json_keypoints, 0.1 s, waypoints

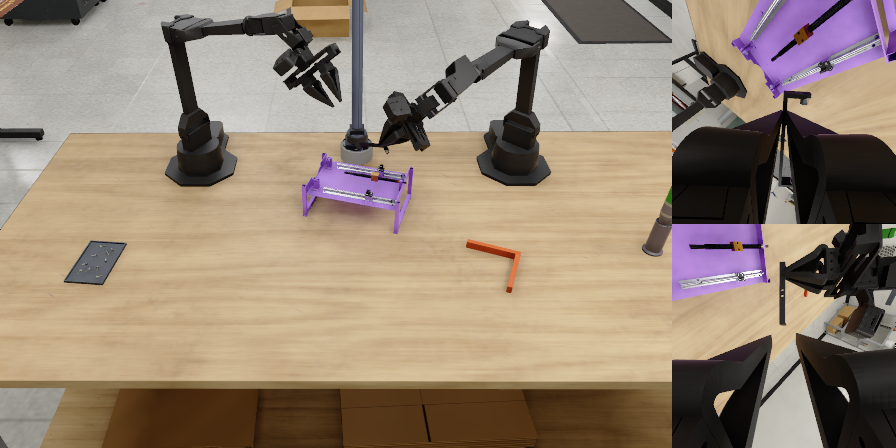R 315 -63 350, 42 55 -73, 20 72 66, 22. L 320 52 239, -14 -66 -74, 77 39 -50, 2. Camera 1519 -42 956, -78 -1 -63, -1 100 -1
{"right": {"points": [264.8, -128.7, 436.8, 310.7, -78.1, 336.0, 319.0, -47.8, 363.6]}, "left": {"points": [337.0, 131.5, 327.1, 328.5, 56.5, 233.1, 311.3, 47.8, 244.3]}}

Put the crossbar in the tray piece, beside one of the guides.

{"right": {"points": [273.2, -117.9, 423.0, 318.9, -67.6, 322.0, 326.9, -37.1, 349.4]}, "left": {"points": [337.5, 117.7, 340.3, 324.7, 36.4, 252.4, 310.0, 29.0, 263.7]}}
